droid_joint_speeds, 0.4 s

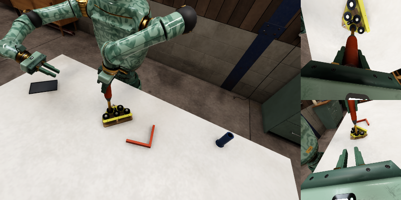R joints 87 37 -83 76 -60 83 -108, 533 -75 198, -28 86 -42, 95 30 -2, 22. L joints -33 138 38 111 -71 61 126, 488 208 215, 5 -24 -97, 98 18 1, 36. Torso joints 252. Base. Camera 851 551 711, -63 -20 -75, -44 88 14

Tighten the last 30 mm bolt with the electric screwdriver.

[-0.01, 0.00, 0.00, 0.00, 0.00, -0.01, 0.00, 0.80, 0.01, -0.08, 0.15, -0.02, -0.10, 0.22, -0.03, 0.76, 0.004, 0.000, 0.000, 0.000]
